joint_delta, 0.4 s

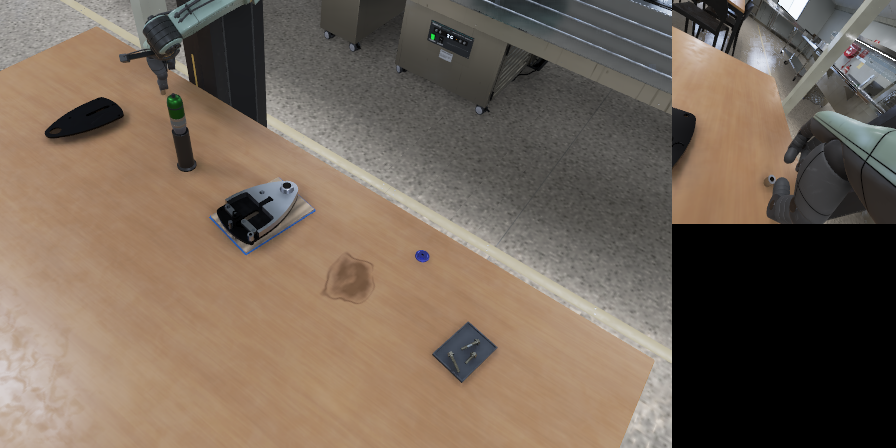R joints 104 -7 82 -39 -90 112, -122 -246 48, -6 4 -100, -85 51 7, 13, tips 22 34 128, 23 79 130, 8 52 89, -13 49 79. Torso joints 844. Base. Camera 988 -984 998, -35 53 -77, 78 62 7

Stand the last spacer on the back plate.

R503499502503501500503t500497504i499505506m500500500r500500500
